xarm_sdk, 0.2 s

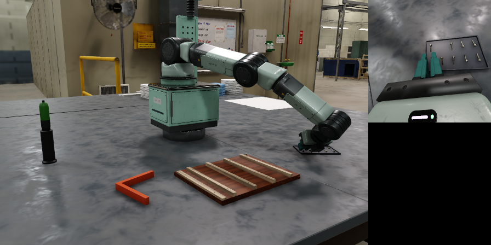R 436 278 27, -74 35 -57, 43 90 0, 11. Camera 1164 -663 371, -85 48 -22, 50 87 0
arm.set_servo_cartesian([435.6, 278.3, 26.6, 180.0, -55.2, 154.6])
arm.set_gripper_position(99)

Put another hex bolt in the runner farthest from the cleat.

arm.set_servo_cartesian([436.2, 281.4, 25.6, 180.0, -55.2, 154.7])
